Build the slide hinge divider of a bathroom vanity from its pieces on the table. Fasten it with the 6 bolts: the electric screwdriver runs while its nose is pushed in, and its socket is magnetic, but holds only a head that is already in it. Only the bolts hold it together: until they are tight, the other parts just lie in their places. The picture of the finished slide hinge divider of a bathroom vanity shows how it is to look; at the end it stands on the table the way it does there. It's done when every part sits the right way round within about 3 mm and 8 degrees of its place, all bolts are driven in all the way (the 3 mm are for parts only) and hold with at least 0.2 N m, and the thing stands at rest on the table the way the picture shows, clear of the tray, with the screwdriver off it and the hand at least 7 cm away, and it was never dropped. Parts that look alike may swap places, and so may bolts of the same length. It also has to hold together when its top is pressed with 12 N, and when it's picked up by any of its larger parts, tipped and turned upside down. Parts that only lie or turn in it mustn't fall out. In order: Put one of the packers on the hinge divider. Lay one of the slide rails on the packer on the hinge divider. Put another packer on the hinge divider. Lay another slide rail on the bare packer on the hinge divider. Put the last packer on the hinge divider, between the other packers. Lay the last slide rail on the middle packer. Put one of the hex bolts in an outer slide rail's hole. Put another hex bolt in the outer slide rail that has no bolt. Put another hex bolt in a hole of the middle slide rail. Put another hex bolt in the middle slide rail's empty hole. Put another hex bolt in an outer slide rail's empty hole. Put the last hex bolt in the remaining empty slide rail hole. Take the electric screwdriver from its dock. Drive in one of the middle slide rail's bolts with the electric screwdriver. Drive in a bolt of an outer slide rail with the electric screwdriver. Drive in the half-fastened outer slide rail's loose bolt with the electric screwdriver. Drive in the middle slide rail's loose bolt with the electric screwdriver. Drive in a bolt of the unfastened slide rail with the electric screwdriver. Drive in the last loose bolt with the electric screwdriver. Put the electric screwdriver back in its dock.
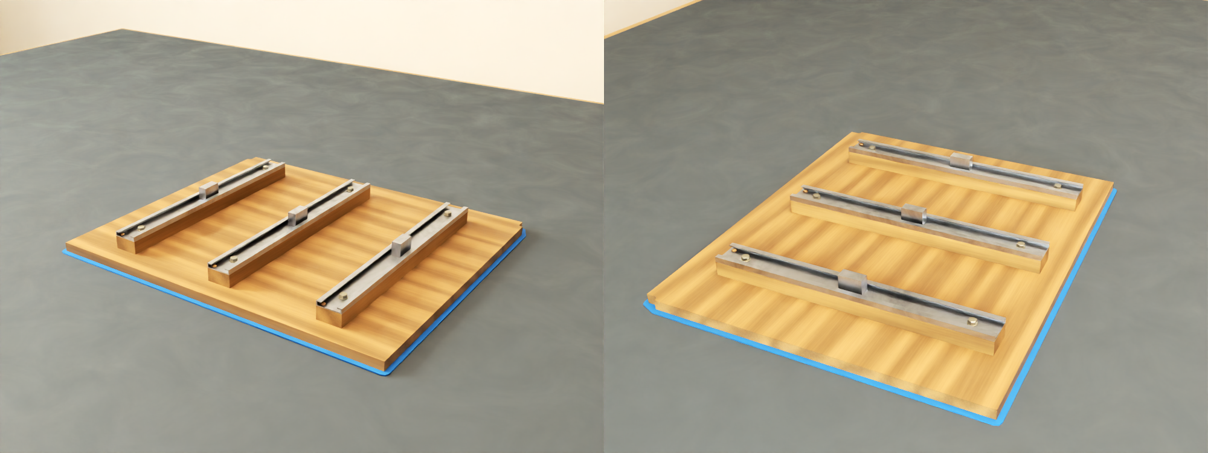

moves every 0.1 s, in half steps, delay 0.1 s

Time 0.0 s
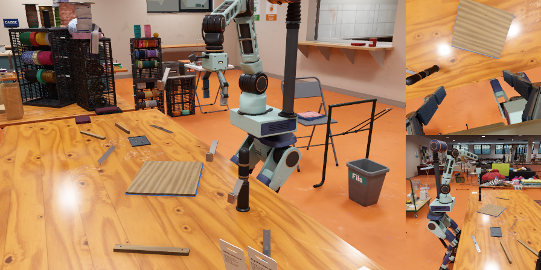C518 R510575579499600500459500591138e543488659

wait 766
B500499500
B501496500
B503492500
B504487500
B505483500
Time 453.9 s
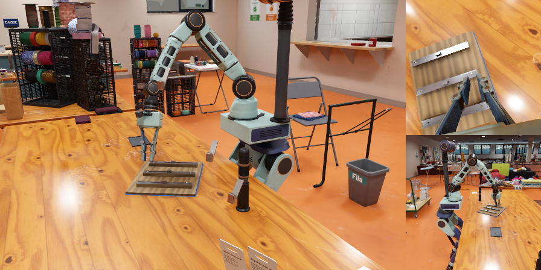C518 R441634593492593463402499519020e490504659

R488498542514532495500
R489502547516534494500
R490502549516534494500
R491504547514534493500
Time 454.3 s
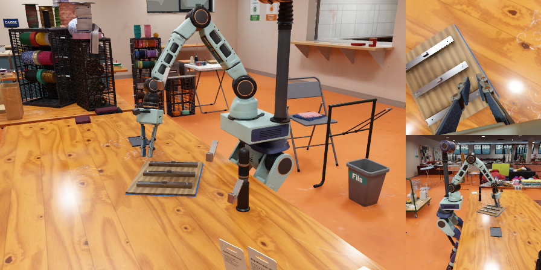C518 R439633602489596474408500540020e495501653

R491504547514534493500
R489504545514534491500
R489502545513534491500
R491504547513536489500
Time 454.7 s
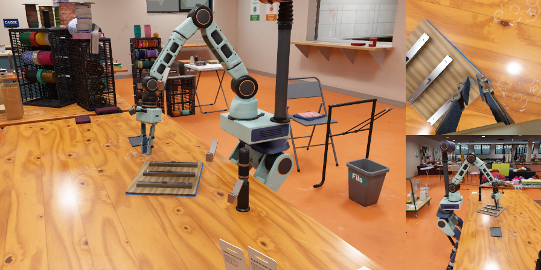C518 R437634612489599487422500562020e497500647

R489502547513534489500
R489502547511534488500
R490502549509534488500
R491502547509534488500
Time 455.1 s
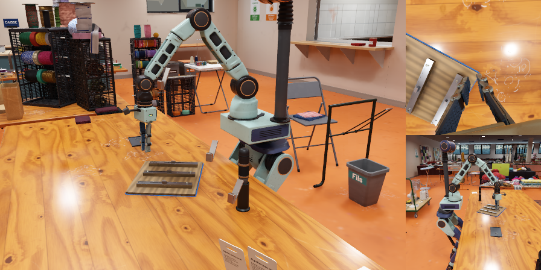C518 R434634622496600497441500581020e495502644

R491504545509534488500
R491504545508534485500
R491504545506534485500
R491504545504534484500
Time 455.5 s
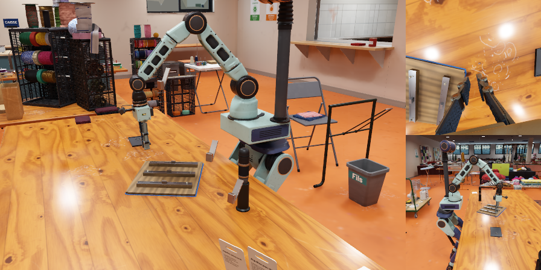C518 R432635632506600503464499593020e490505644

R491504545504534484500
R489502547504534484500
R487502544501534486500
R487502546501534486500
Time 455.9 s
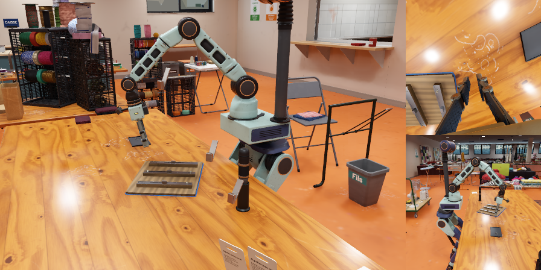C518 R430636642519598502489500599020e483511646

R489502547499534485500
R489502545499534485500
R490502543497534485500
R490504543496534485500
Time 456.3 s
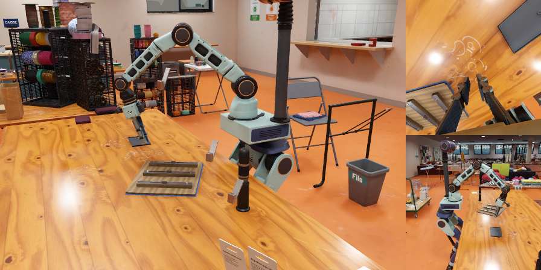C518 R428636652529596496515499599020e477517652

R489504547496534485500
R489504545495534486500
R490502543495534486500
R489502545493534486500
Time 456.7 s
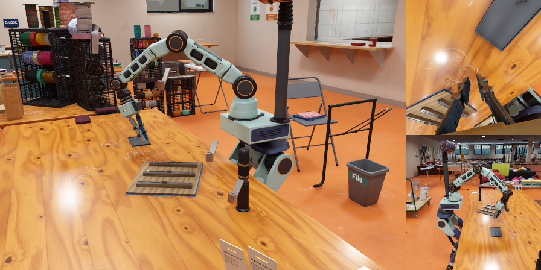C518 R425637662538591484540499592020e471525660

R491502545491534487500
R492502543491534487500
R490502543491534487500
R488504542490536489500
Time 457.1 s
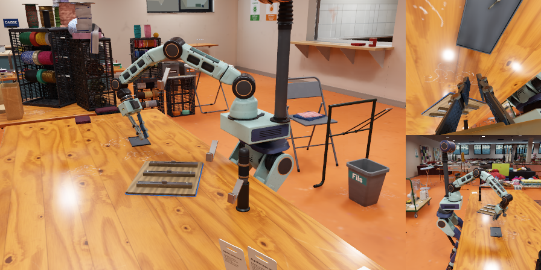C518 R423637671541586469562499578020e467533670

R488504542488536491500
R490502543488534491500
R490504543488534491500
R490502543487534493500
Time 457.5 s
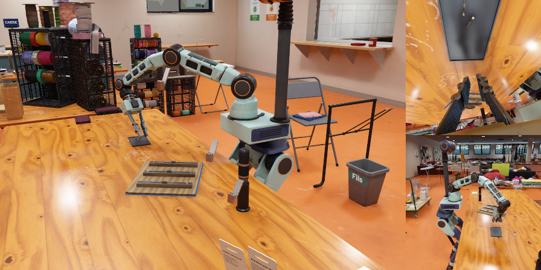C518 R421637681537579451581499559020e465542682

R490502543485534492500
R489502545485536494500
R487504544485536494500
R487502546486534497500
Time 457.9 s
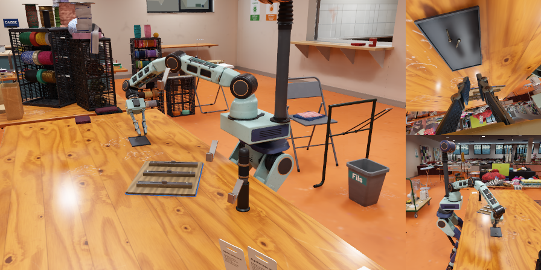C518 R418638690526571435593499537020e467550695

R485502546484534496500
R485500544484536498500
R487504544486534499500
R491506545485534501500
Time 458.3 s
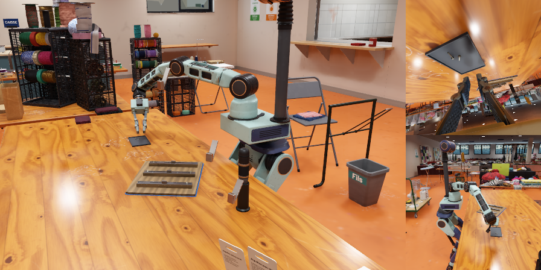C518 R415638700509563423599499511020e472558706

R490508541485532501500
R490510535487526501500
R491516527491520502500
R495520519494516501500
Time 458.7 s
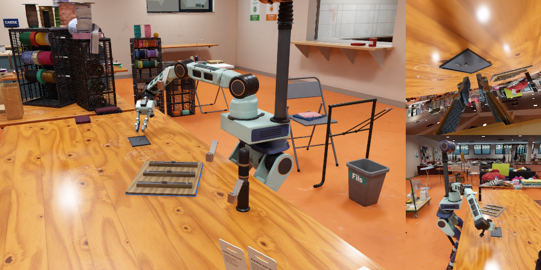C518 R413640709491554417599499489020e477563714

R497520512496510501500
R497518505
R500514502500502500500
R500508500
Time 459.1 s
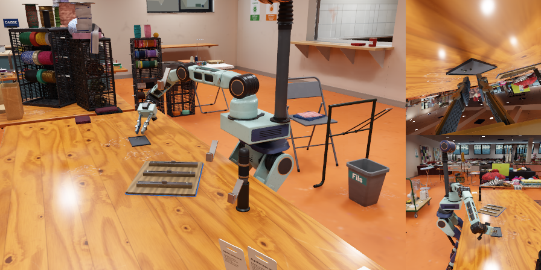C518 R412644712484551416598499481020e479567717

hold
hold
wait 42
R500502500500500500490
R499504498
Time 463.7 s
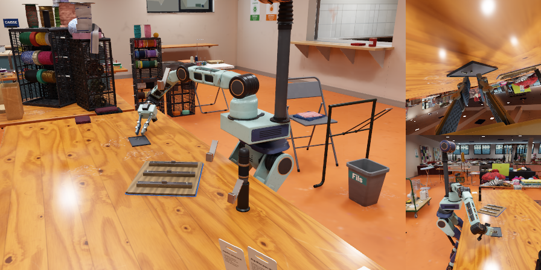C518 R412645712483551416598499480020e479567717

R499508498
R499512496500502502500
R499514496
R497512495
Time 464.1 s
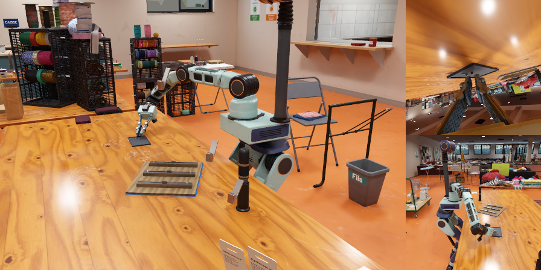C518 R412647712483551416598500480010e479568717

R497510497
R499508498
R499504498
R499500496
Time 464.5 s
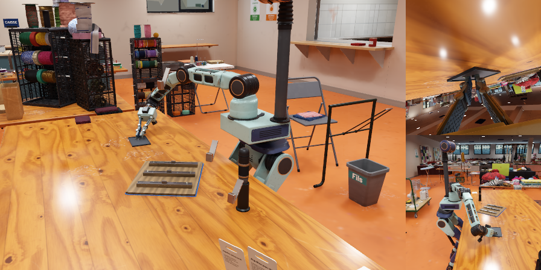C518 R411649711482551416598500479010e478569717

R499500496
R499498496
R499498494
R499500494
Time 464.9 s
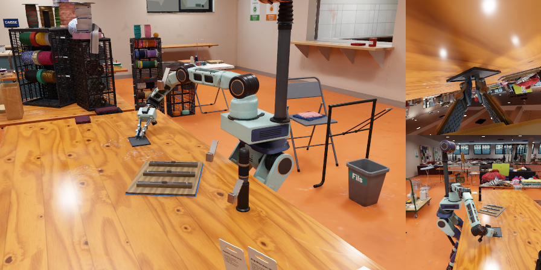C518 R411649710482551416598500479010e478569717

R499502496
R499500496
R499500496
R499502498
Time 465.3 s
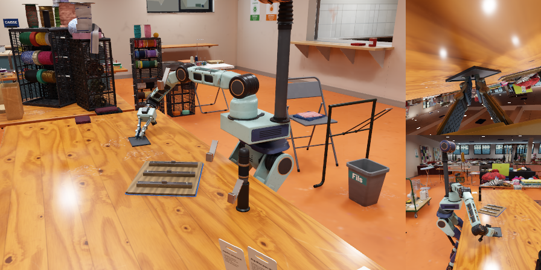C518 R411649709482551416598500479010e478568716

R500504500
hold
R501502502
hold
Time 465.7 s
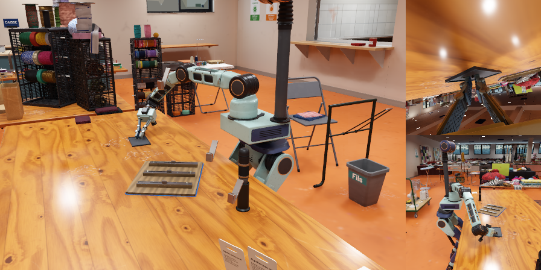C518 R411649708482551416598500479010e478568716

hold
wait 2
R500502500502500500497
hold
hold
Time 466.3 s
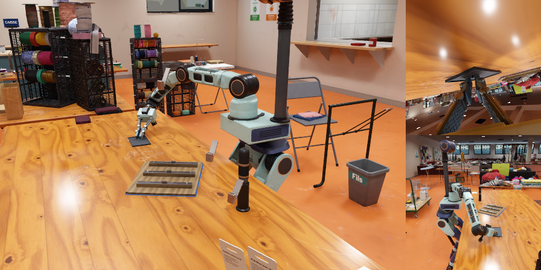C518 R411649709482551416598500479007e478568716

R500502500500500498497
hold
hold
hold
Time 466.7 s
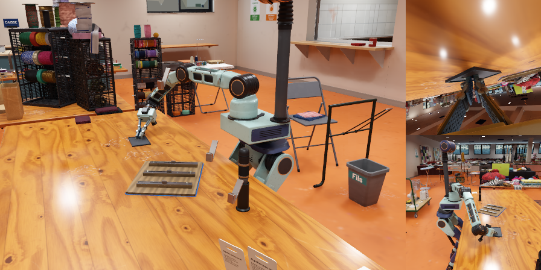C518 R411649709482552416598500479005e478568716

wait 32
R498500500
R498496500
R499486498
R499474494
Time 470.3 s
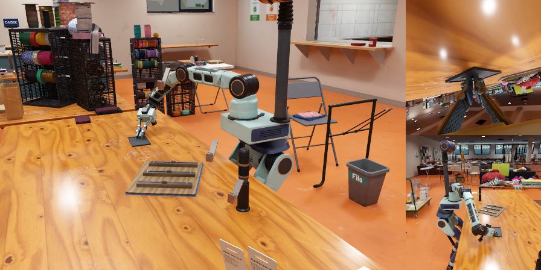C518 R411649709482552416598499479005e478567716

R499466487504498501500
R498464473506498499500
R496464458511498498500
R496470441515496497500
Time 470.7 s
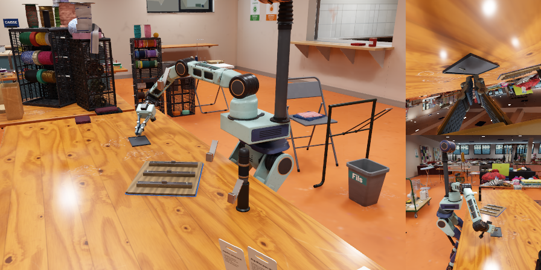C518 R411643706483554417598500480005e477558714

R494478424519494496500
R493488410522494495500
R493492400524492495500
R492496395526492496500
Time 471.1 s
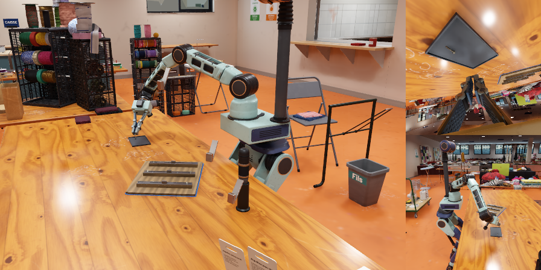C518 R409638690487565425599500483005e475540701

R492496397528494496500
R492496395528494496500
R492494395526492496500
R491496391526492496500
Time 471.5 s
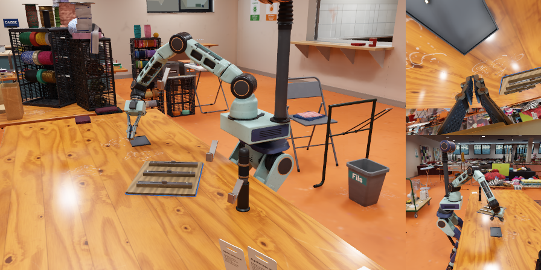C518 R408637667492579439599501488005e474526681

R491496393527494498500
R500496399527494498500
R510496408525494498500
R520498416525494500500
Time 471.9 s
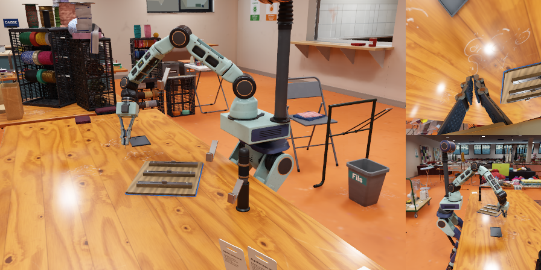C518 R406636644497589455600500493005e475519660

R533496422527492500500
R548494431527492500500
R558494438527494500500
R570496447527494500500
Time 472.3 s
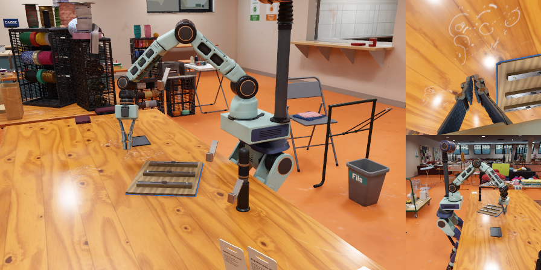C518 R413635627499596473600501499005e482512643

R581496456527494500500
R590496466527494500500
R599496475527492498500
R600496477527492500500
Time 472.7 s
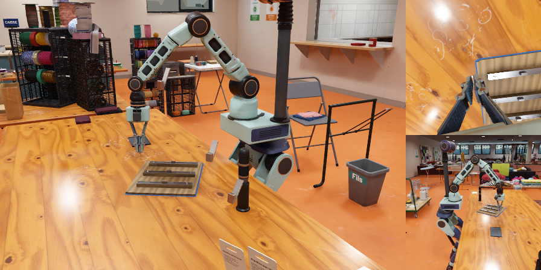C518 R430634617498600493600502503005e496505629

R601496475527494500500
R605494474527494500500
R607494474527494500500
R607496476527494500500
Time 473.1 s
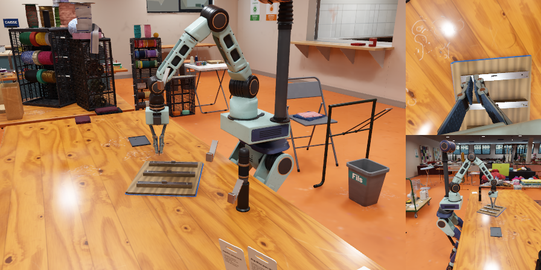C518 R452633611497599512600502509005e513500619

R603498475526494502500
R597498474526494502500
R586500476522494501500
R566510481518496500500
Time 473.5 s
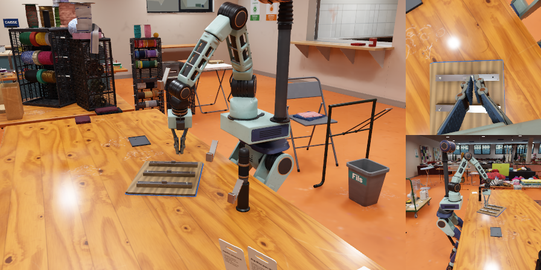C518 R475632606494595531599502514005e530499612

R550518488514498501500
R533522492508498500500
R519524496
R508524500500500498500
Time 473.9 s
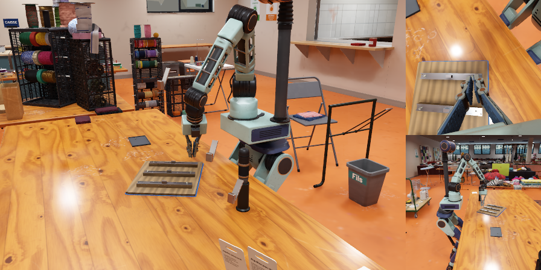C518 R486635603492591541599502517005e537502605

R501520502
R500514500
R500508500
hold
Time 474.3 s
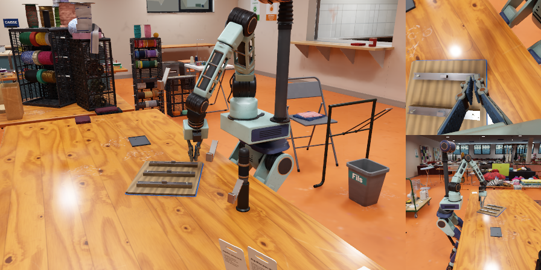C518 R487640603492591541599501517005e537504602

hold
hold
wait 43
R500502500
R500504500
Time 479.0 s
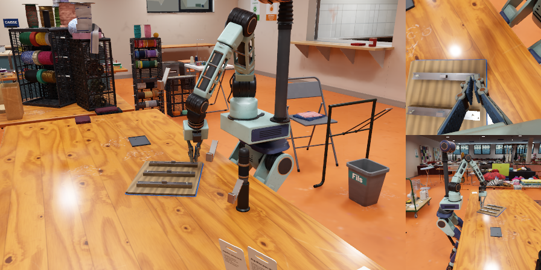C518 R487640603492591541599501517005e536504602

R500506500
R498506500
R498508500
R500510500
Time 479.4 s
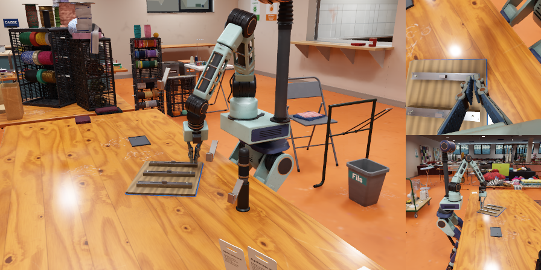C518 R487641603492591541599501516005e536505601

R500510500
R500508502
hold
R500502500
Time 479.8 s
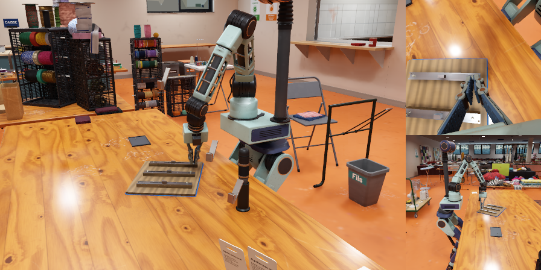C518 R487643603492591541599501517005e535506600

hold
hold
hold
hold
R500500500500500500509
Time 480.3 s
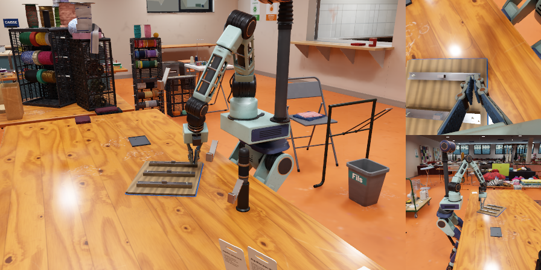C518 R487644603492591541599501517005e535507599

R500498500
hold
hold
hold
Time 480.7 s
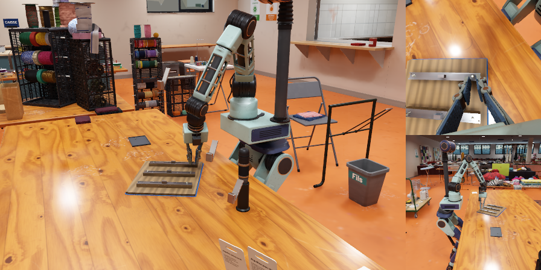C518 R487643603492591541599501517015e535506600

hold
hold
hold
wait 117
R500500500500500500505
